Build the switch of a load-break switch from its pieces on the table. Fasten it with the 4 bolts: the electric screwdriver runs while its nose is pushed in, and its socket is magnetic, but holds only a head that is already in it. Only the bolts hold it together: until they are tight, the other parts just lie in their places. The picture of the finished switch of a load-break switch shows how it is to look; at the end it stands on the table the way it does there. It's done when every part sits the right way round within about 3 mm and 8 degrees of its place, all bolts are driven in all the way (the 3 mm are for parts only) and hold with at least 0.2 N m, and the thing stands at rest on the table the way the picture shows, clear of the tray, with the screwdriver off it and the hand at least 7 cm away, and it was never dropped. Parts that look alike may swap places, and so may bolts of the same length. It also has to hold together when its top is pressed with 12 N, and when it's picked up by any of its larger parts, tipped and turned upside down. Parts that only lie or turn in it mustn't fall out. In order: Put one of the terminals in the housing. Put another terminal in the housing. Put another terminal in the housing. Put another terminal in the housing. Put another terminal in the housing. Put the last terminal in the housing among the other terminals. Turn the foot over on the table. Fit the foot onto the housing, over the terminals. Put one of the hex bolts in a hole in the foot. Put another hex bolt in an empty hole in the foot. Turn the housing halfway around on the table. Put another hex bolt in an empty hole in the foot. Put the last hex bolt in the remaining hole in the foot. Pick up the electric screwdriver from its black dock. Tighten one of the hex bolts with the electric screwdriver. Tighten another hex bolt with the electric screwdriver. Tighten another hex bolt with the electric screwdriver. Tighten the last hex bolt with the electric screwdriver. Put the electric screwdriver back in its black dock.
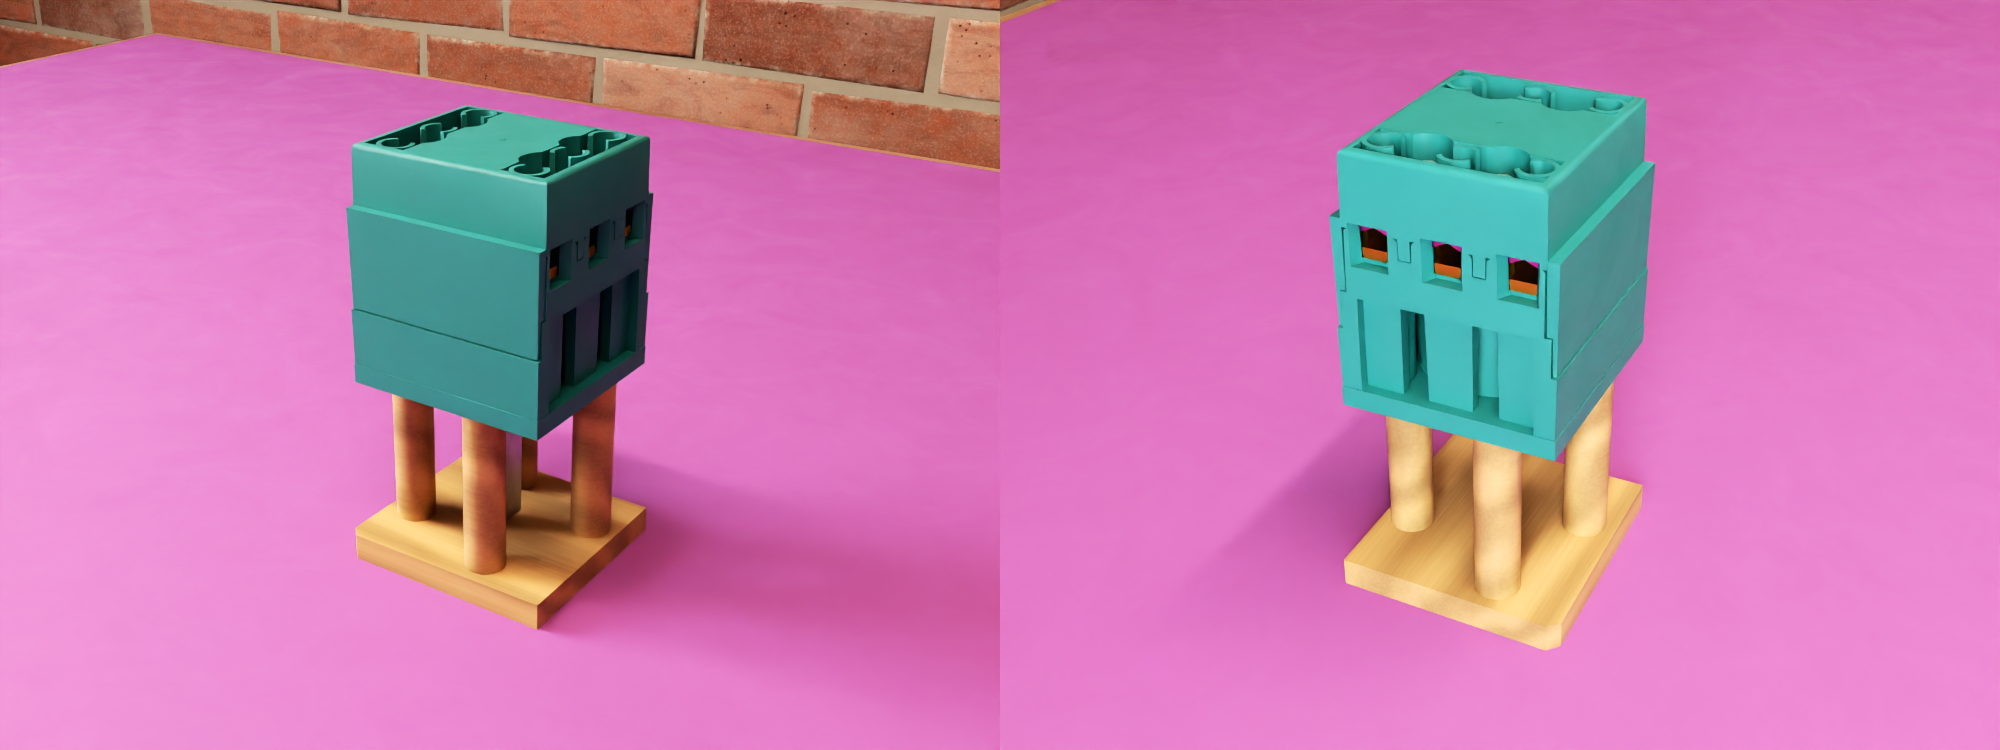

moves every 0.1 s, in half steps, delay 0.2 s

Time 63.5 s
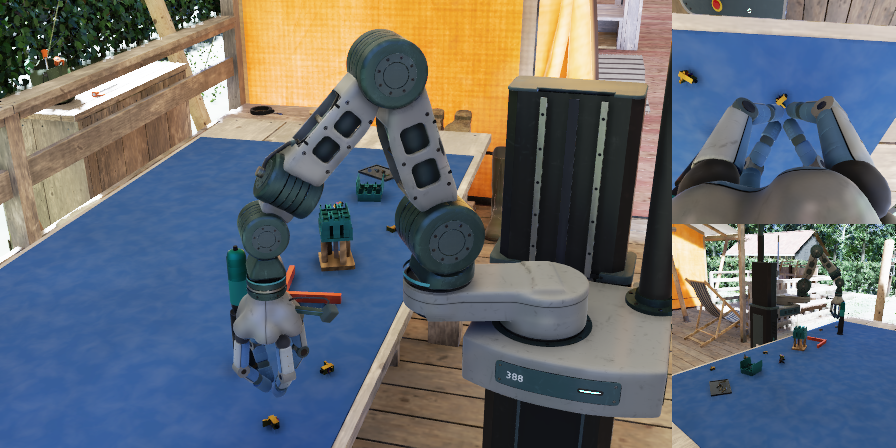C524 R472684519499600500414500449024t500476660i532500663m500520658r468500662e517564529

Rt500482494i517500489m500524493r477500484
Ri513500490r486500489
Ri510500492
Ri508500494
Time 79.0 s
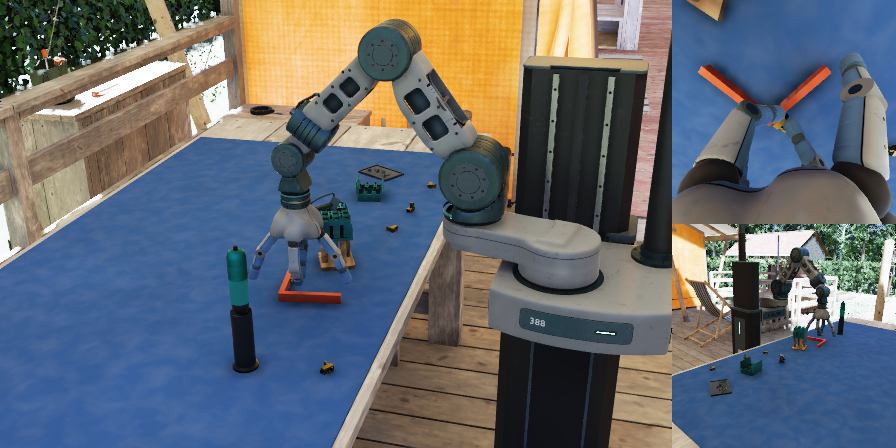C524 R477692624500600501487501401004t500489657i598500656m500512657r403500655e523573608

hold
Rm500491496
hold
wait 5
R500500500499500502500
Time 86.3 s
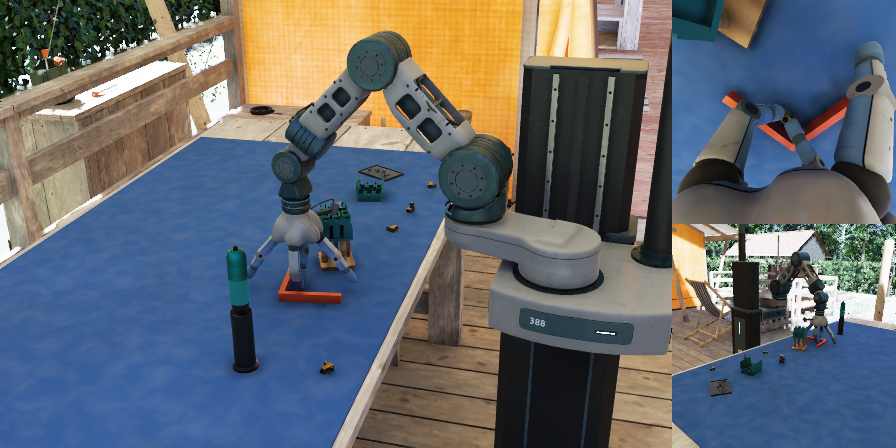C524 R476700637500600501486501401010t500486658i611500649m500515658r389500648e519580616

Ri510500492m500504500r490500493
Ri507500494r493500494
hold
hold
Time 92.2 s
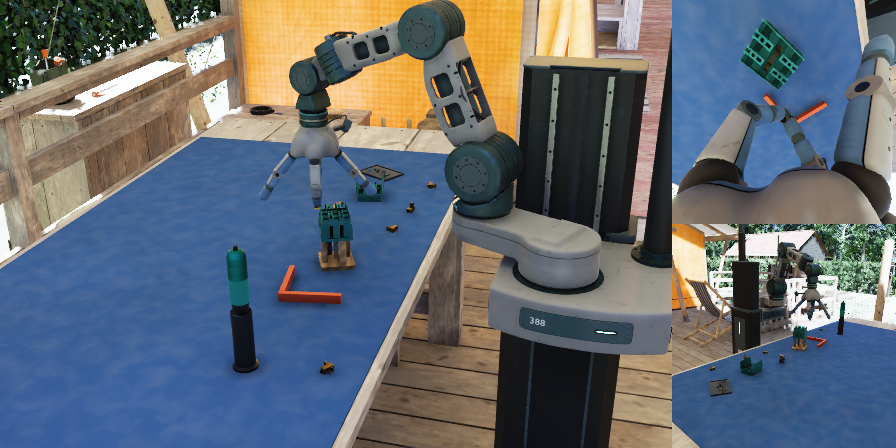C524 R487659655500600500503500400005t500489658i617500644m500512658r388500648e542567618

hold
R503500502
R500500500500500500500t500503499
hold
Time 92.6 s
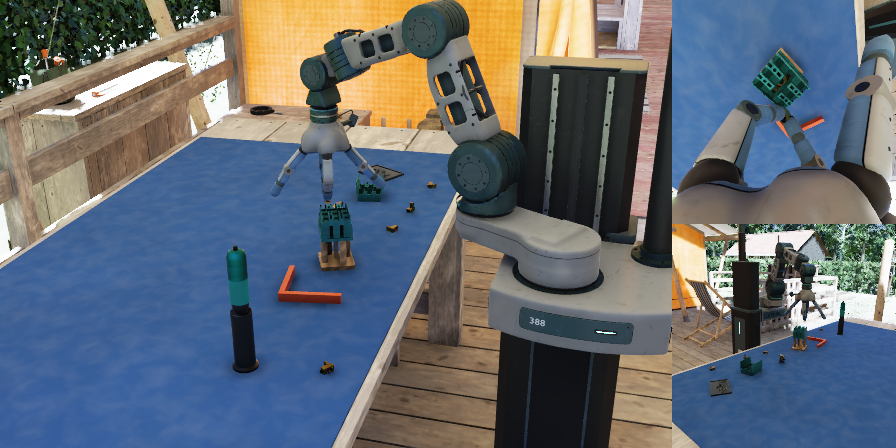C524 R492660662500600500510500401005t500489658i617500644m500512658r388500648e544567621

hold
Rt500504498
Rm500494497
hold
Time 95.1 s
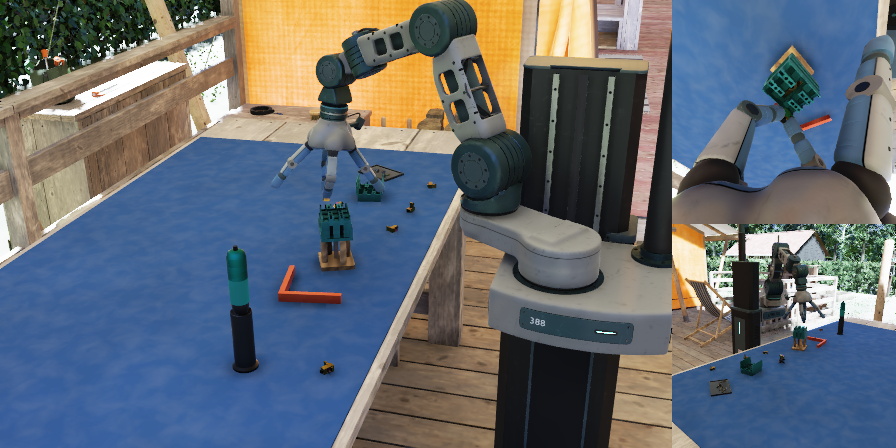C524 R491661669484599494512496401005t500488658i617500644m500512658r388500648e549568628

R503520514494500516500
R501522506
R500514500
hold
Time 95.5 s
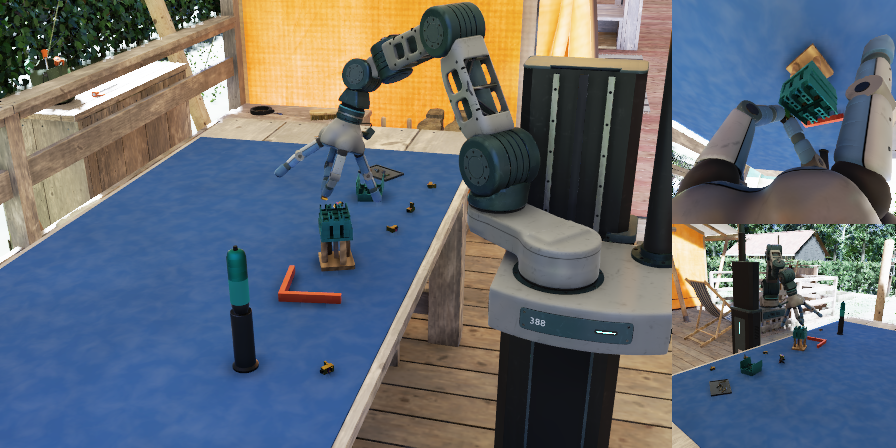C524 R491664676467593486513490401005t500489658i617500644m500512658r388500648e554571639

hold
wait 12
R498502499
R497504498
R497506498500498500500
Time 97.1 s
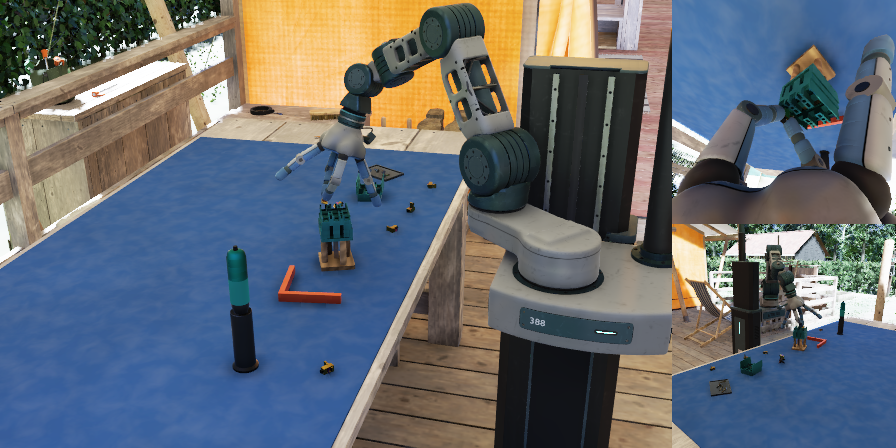C524 R491666676466593486513490401005t500489658i617500644m500512658r388500648e554571639

R497504498
R498502499
R501502498
R503502499
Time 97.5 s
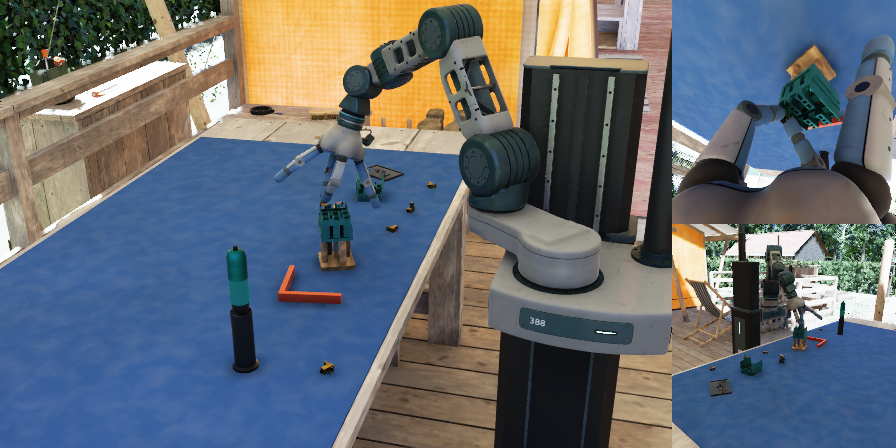C524 R491667676466593486514490402005t500489658i617500644m500512658r388500648e553572640

R504500501
R503500499500500493500
R498500499502500479500
R489500498503500471500
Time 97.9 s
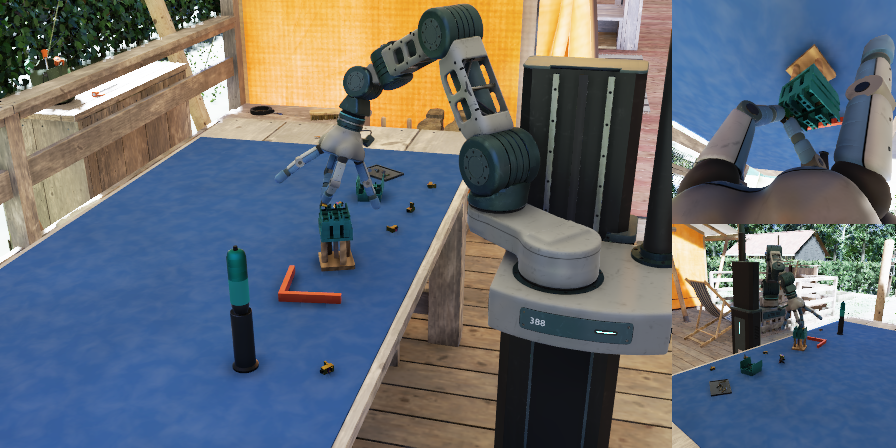C524 R491667676466593486514490402005t500489658i617500644m500512658r388500648e553572640

R487500498504500466500
R488500499504500466500
R489500498504500469500
R489502498503500473500
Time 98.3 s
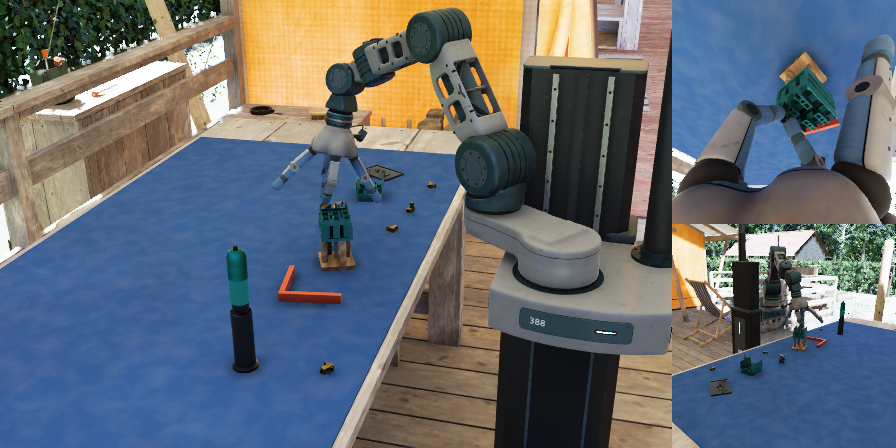C524 R490667676483598487512489401005t500489658i617500644m500512658r388500648e546574638

R492502497503500481500
R495504497503500488500
R498506496506500494500
R499504494512500501500
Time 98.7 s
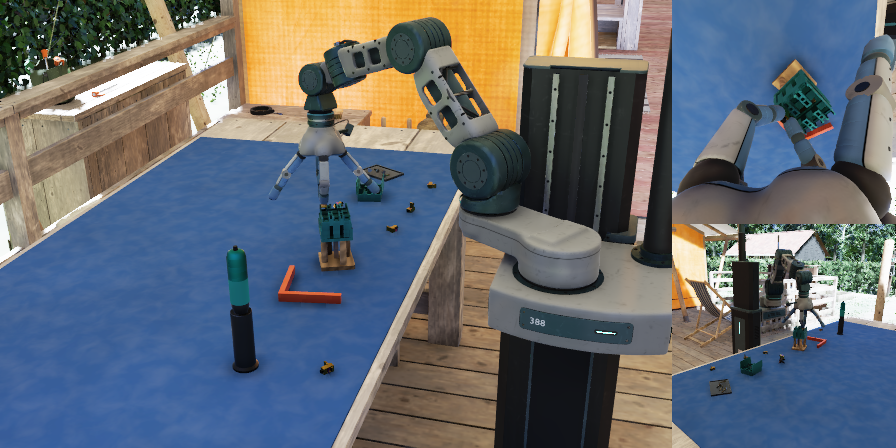C524 R489668676501599489510489401005t500489658i617500644m500512658r388500648e537578637

R499502494516500501500
R501500496516500501500
hold
hold
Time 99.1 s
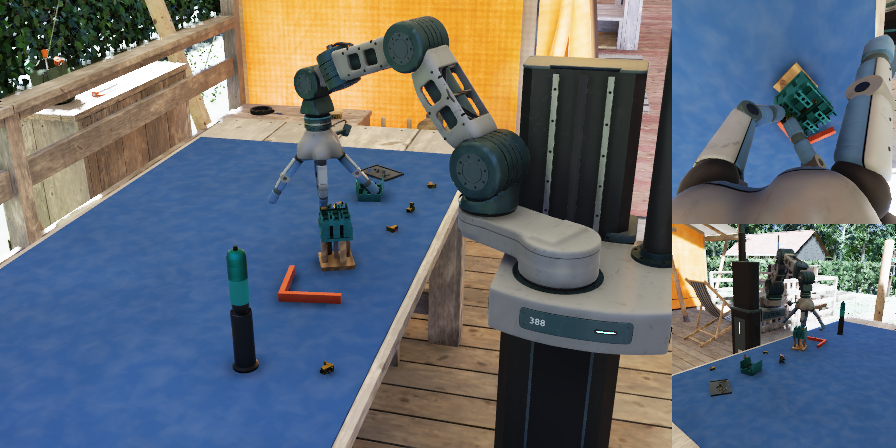C524 R489669675502600496510496401005t500489658i617500644m500512658r388500648e537576633

hold
hold
hold
Rt500501500m500497499
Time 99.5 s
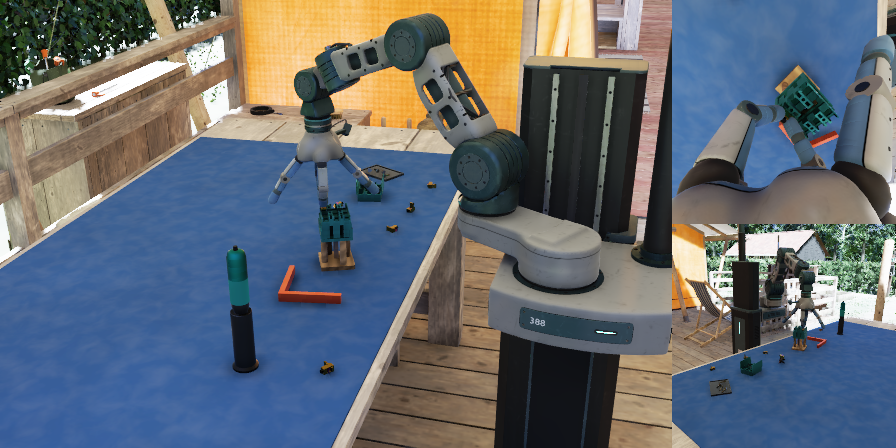C524 R488669675502600500510500400005t500489658i617500644m500512658r388500648e537575631

Rt500499500m500501500
Rt500498500m500503500
Rt500496500m500504500
Rt500493499i502500498m500506499r496500497
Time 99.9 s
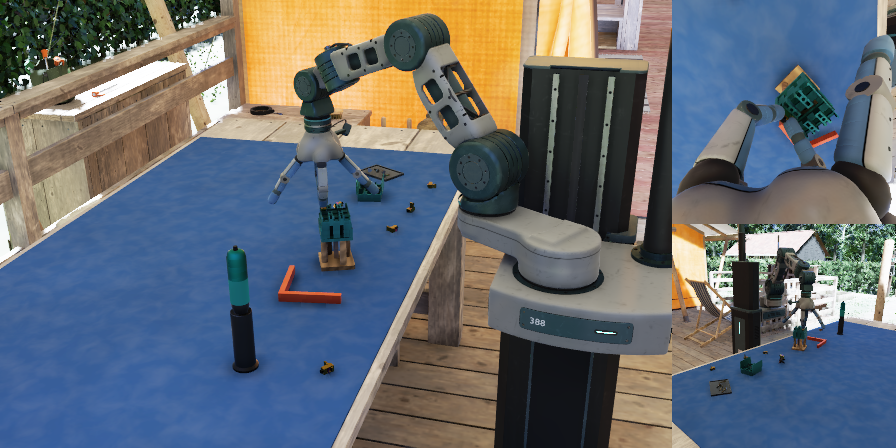C524 R488669675502600500510500400006t500488658i617500644m500513658r388500648e537575631

Rt500495500i504500496m500504500r492500494
Ri505500495r491500493
Ri505500496r492500494
R502500497r495500495
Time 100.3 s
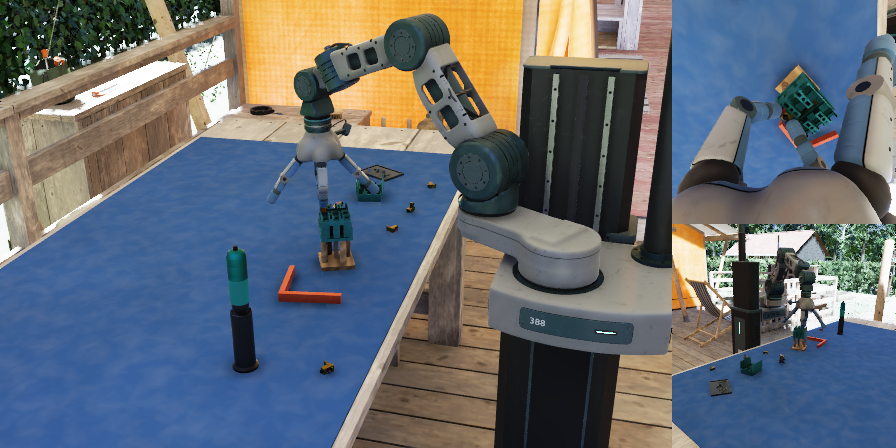C524 R488669675502600500510500400017t500482658i619500643m500518658r385500646e537575631

R504500491501500503500i502500498
R503500488501500506500r498500498
R503498488r499500499
R502500489
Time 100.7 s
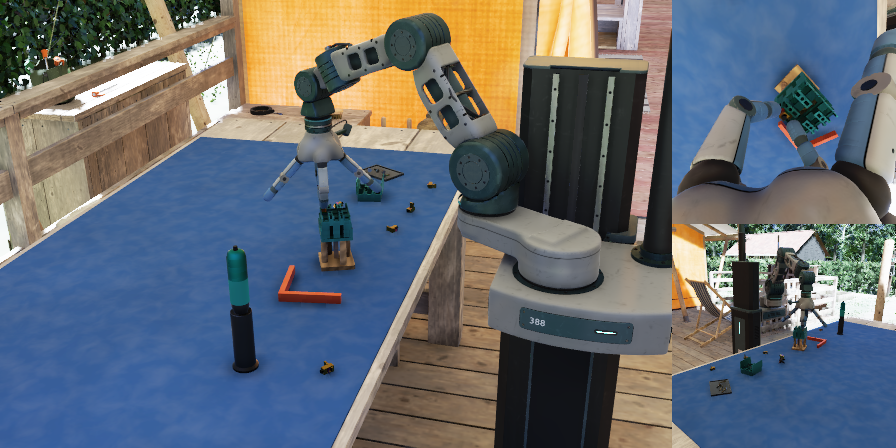C524 R489669674502600500510500400018t500481658i623500639m500519658r377500639e537574631

R499500490
R498502492
Rt500501499
R500500500
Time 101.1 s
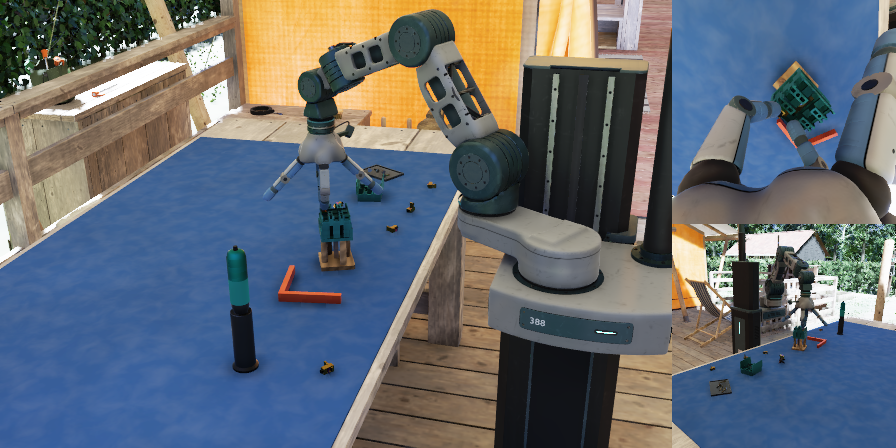C524 R489669672500600500510500400019t500481658i624500639m500519658r376500638e539573629

R501496503t500502499
R501492506
R500488507
R497482505
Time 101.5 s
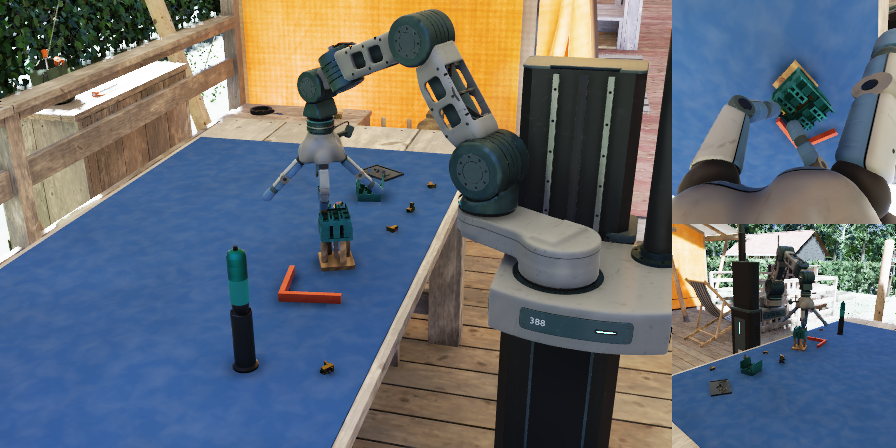C524 R489668672500600500510500400019t500481658i624500639m500519658r376500638e539573629

R493474500
R489470495t500499500
R488472492e502500497
R492480494
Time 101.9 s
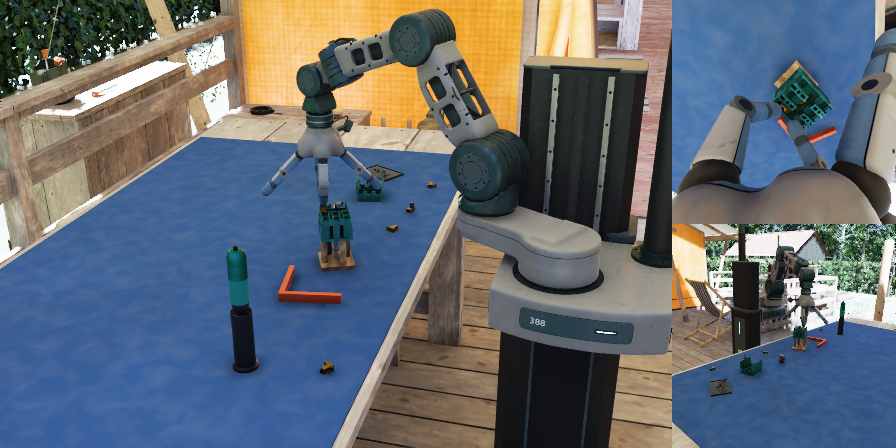C524 R488665673500600500510500400017t500482657i624500639m500519658r376500638e539572629

R497490498
hold
hold
hold
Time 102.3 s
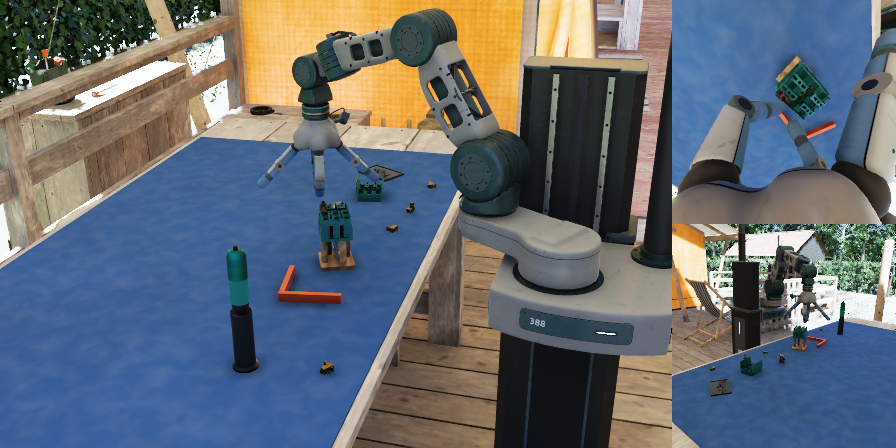C524 R487661671500600500510500400018t500481657i624500639m500519658r376500638e540572628

hold
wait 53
B496500501
R498500499 B484500502
R498500499500498500500 B469500505
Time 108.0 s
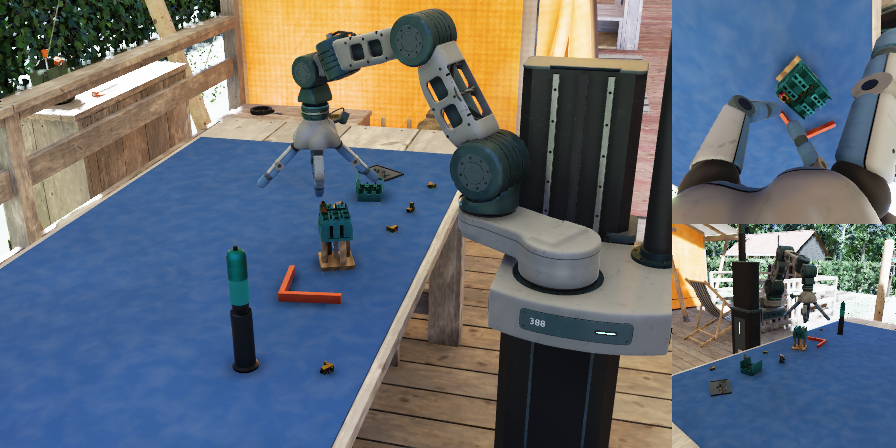C524 R486661671500600500510500400018t500481657i624500639m500519658r376500638e539572628

R498500499 B456500507
R494500494500498500500 B448499509
R494500491500498500500 B448499510
B454499508
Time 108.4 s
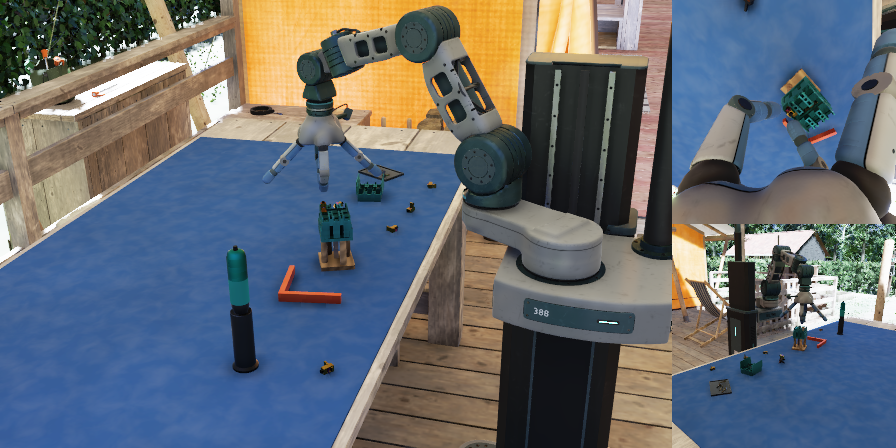C524 R489661681500600500512500401018t500481657i624500639m500519658r376500638e543572639

R500500500 B466500504
R504500505500502500500 B481500501
R506500506
R503498502
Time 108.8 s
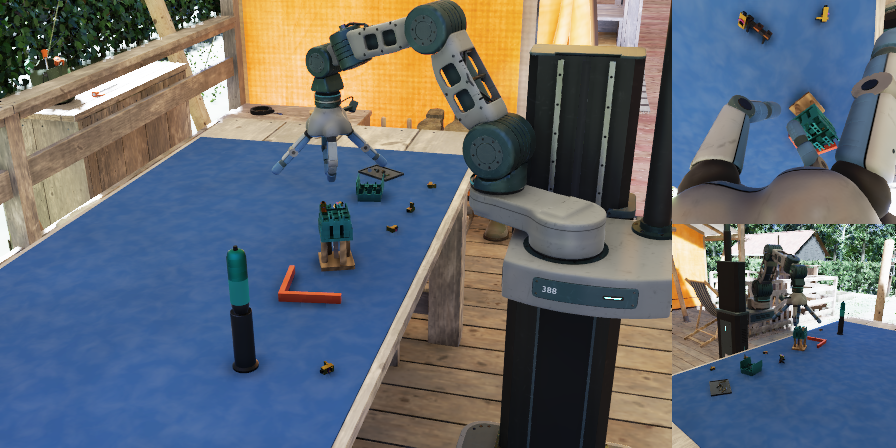C524 R493661696500600500515500401018t500481657i624500639m500519658r376500638e548572655

R503498502
R502500504
hold
R500500500
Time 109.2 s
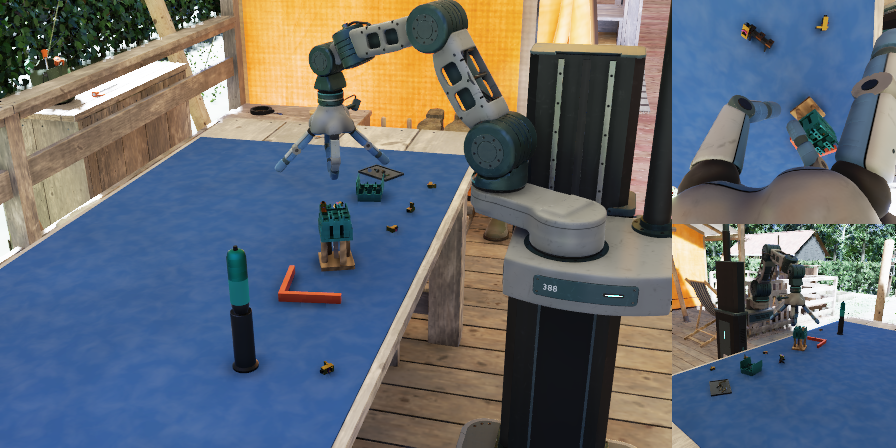C524 R494661698500600500514500401018t500481657i624500639m500519658r376500638e549572657

hold
hold
hold
hold
hold
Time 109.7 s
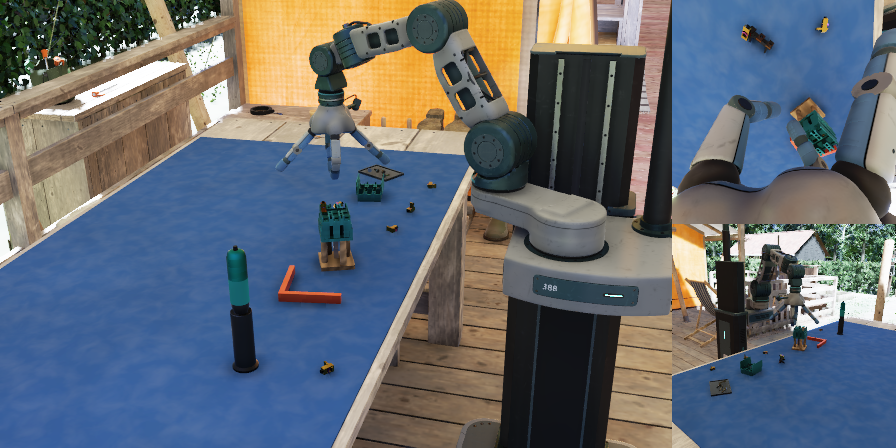C524 R495661699500600500514500401018t500481657i624500639m500519658r376500638e549572657

Rt500497502i499500501m500503501r501500501
Rt500481506i493500506m500519505r507500506
Rt500456507i482500513m500546507r518500514
Rt500444503i474500517m500564501r526500517
Rt500447495i476500514m500557495r524500514
Rt500466492i485500508m500536492
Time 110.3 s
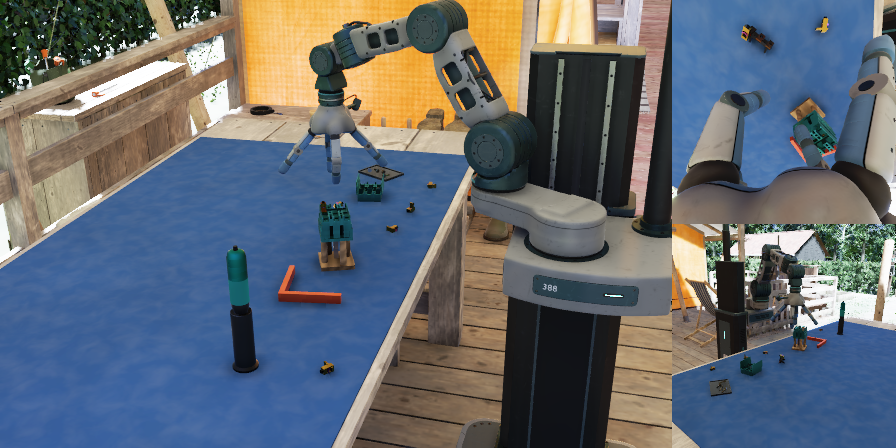C524 R495661699500600500514500401076t500451665i613500647m500546665r386500647e549572657

hold
hold
hold
Ri499500500
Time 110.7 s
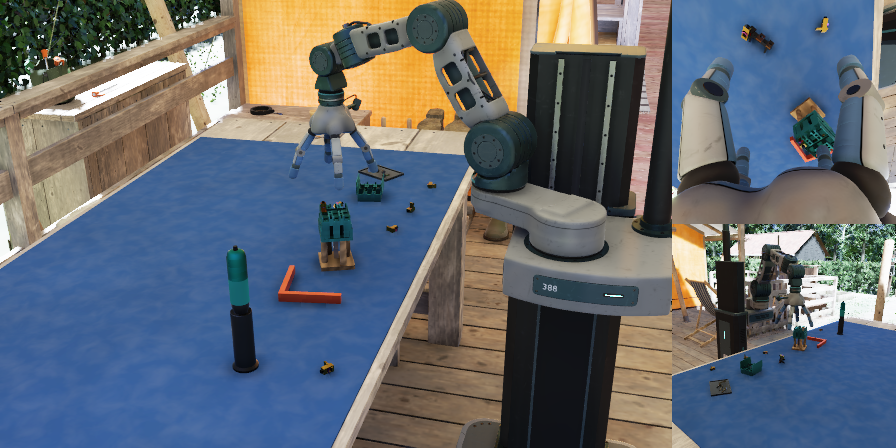C524 R495661699500600500514500401160t500407658i595500657m500592658r405500657e549572657

hold
R508504503500502500500t500511500i489500500m500489500r511500500
R523512506500508500500t500512500i488500500m500488500r513500500
R546520514500514500500t500512500i489500500m500489500
R574528523500520500500t500511499i490500499m500489499r510500499
R588534530500526500500t500512500i490500500m500489500r511500500
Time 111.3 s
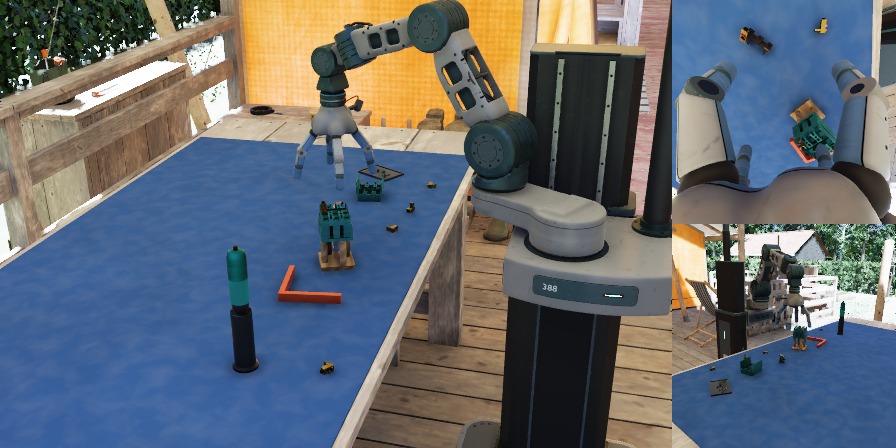C524 R496662699500600500512500401150t500416658i586500658m500585658r414500658e550572657

R592538531500528500500t500512500i490500500m500489500r512500500
R584538525500526500500t500513500i489500500m500488500r512500500
R575534521500524500500t500512500i489500500m500489500r511500500
R558526518500518500500t500512500i490500500m500489500r512500500
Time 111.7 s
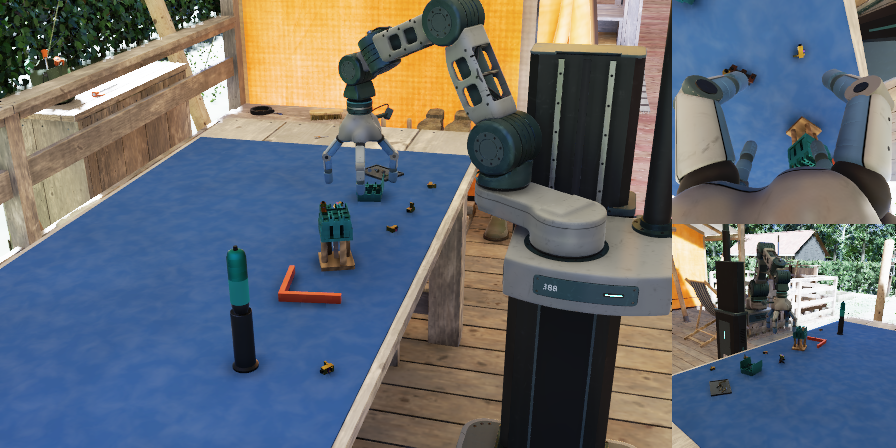C524 R513669705500600500495500400123t500430657i574500658m500573658r427500658e558569660

R543520512501514498500t500512500i489500500m500488500r512500500
R527512506501508498500t500512500i489500500m500488500r512500500
R513506502t500512500i489500500m500488500r512500500
Rt500512500i488500500m500488500r512500500
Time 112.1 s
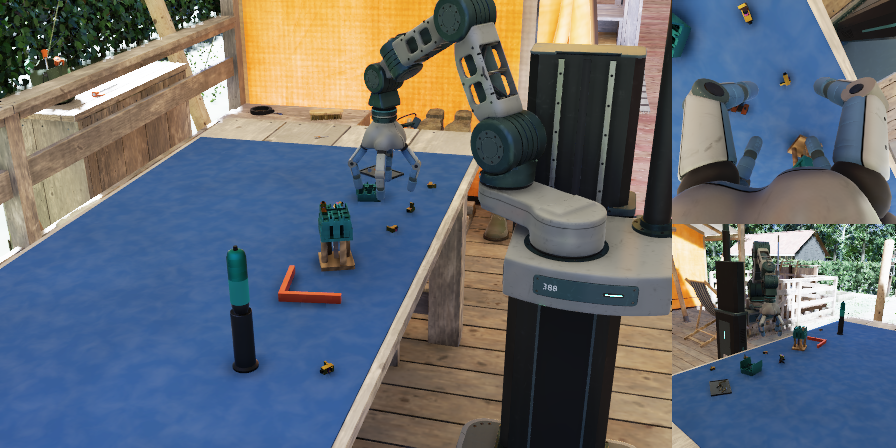C524 R526675709500600500481500402095t500445657i562500658m500559658r440500658e563569662

R500500500t500512500i488500500m500488500r512500500
Rt500512500i487500500m500487500r513500500
Rt500512500i487500500m500487500r513500500
Rt500512500i486500500m500487500r513500500
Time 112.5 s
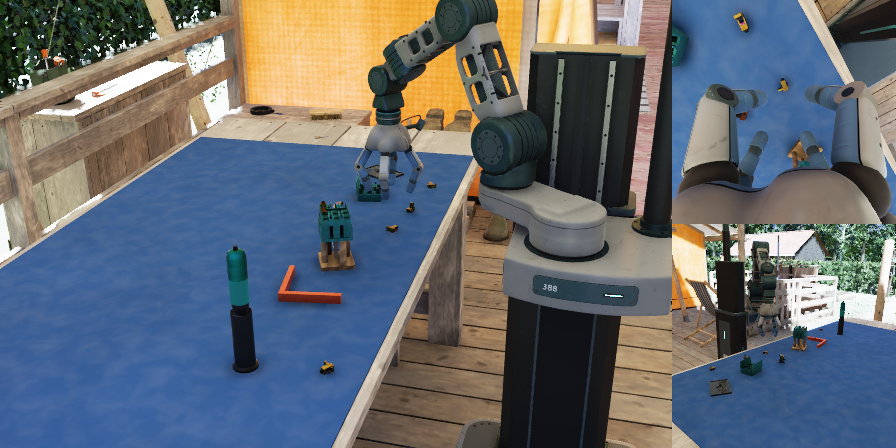C524 R527675709500600501480501402066t500460658i548500658m500545658r454500658e564568663

Rt500512500i486500500m500487500r513500500
Rt500512500i486500500m500487500r513500500
Rt500511500i486500500m500487500r513500500
Rt500506499i486500499m500487499r513500499
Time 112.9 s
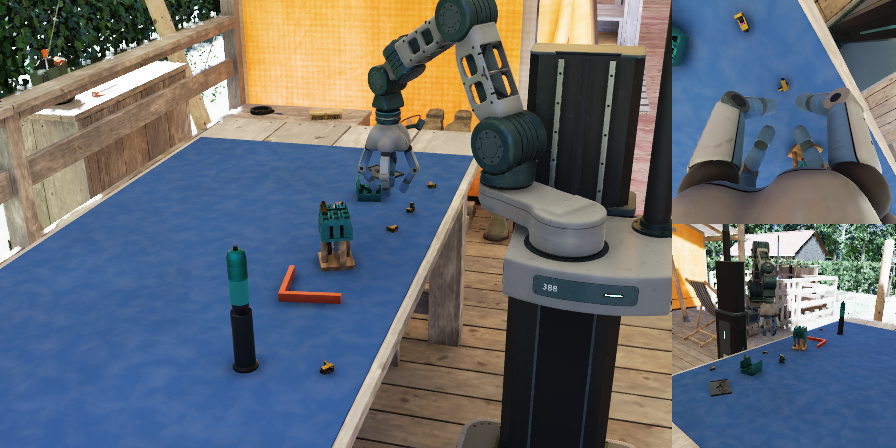C524 R527675709500600501480501402035t500475658i532500658m500530658r469500658e564568663

Rt500504499i493500499m500494499r506500499
Rt500502500i493500500m500495500r506500500
Rt500505498i494500497m500494497r506500497
Rt500511495i484500492m500484492r515500492
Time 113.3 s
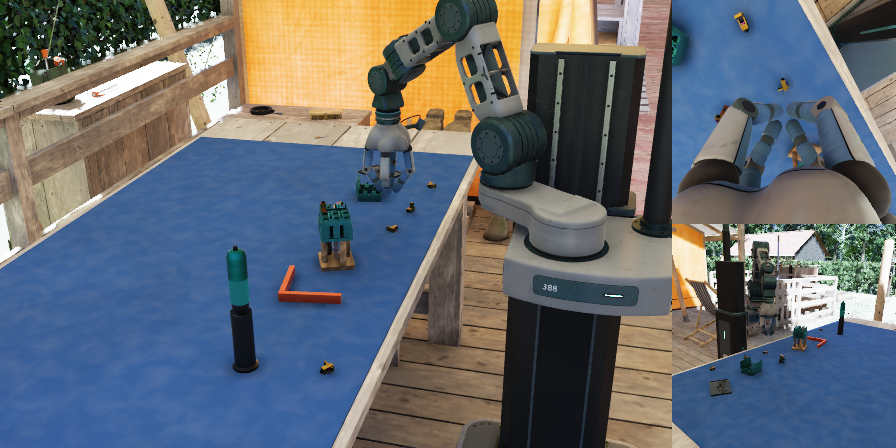C524 R527675709500600501480501402011t500486657i517500658m500516657r484500657e564568663

Rt500499500i499500500m500499500r501500500
Rt500497502
Rr498500502
Rm500501501
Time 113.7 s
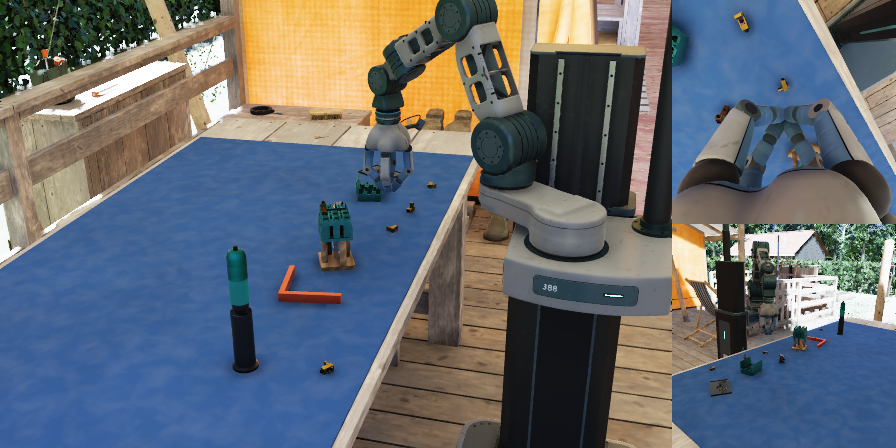C524 R527675709500600501480501402002t500490656i512500656m500511655r488500656e564568663

hold
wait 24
R493506493490496508500
R481512478475490519500
R467524463459482535500
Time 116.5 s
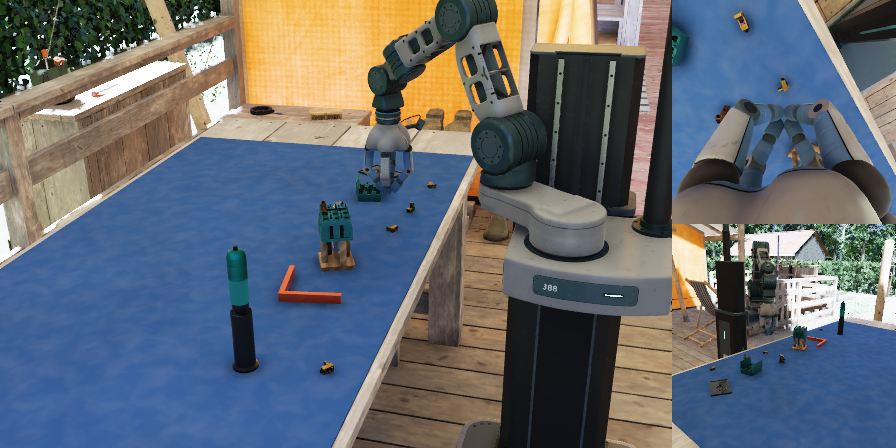C524 R527675709500600500480500402008t500487658i513500657m500513658r486500658e564568663

R453532449446476551500e512550593
R445538441438472564500e508584617
R443540438436472570500
R454546443445478567500e511644616
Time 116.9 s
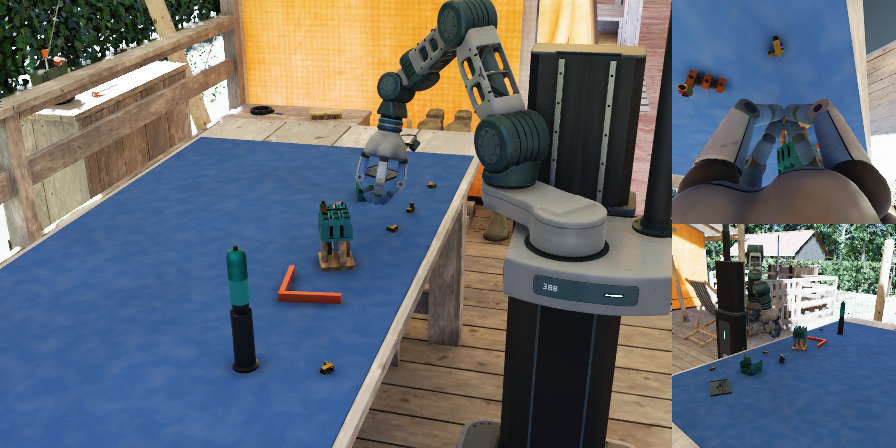C524 R519681700476592469498467405008t500487658i513500657m500513658r486500658e566574674

R469554457460486552500
R479558474476494532500
R491552489490498515500
R500544500496500507500
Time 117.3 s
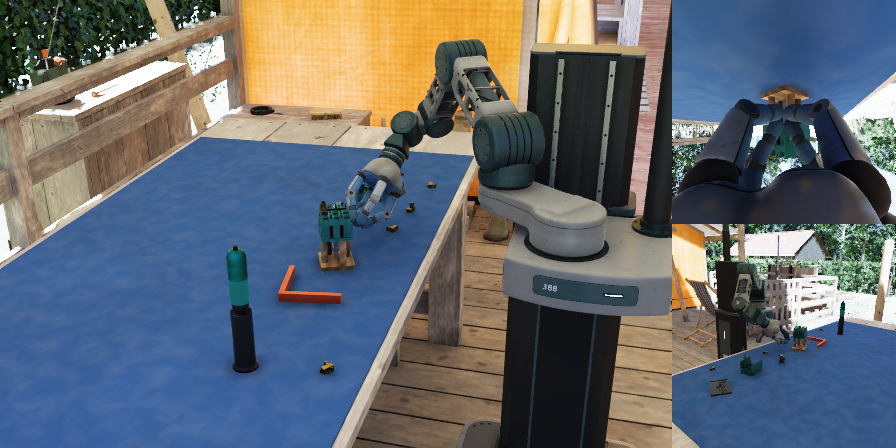C524 R509690688453562437529443423008t500487658i513500657m500513658r486500658e567599696

R503538499
R503528499
R502514501
R500504500
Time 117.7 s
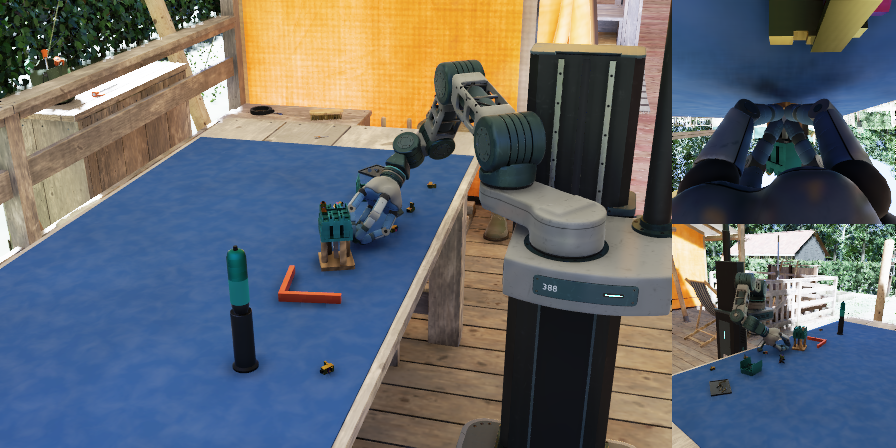C524 R509699688450557435532442425008t500487658i513500657m500513658r486500658e567611701

hold
hold
hold
hold
hold
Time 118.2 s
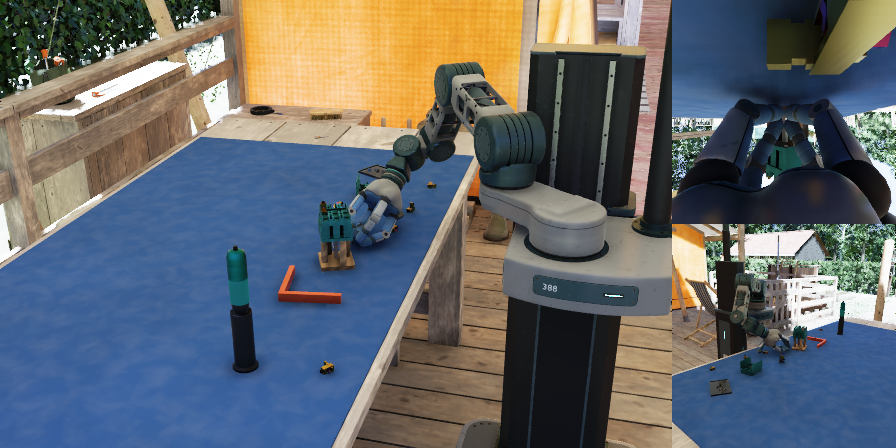C524 R509700688450557435531442425008t500487658i513500657m500513658r486500658e567613701

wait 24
R500494500
R502476501
R505456503502504494500
R514440514502514475500
R524438528504528455500
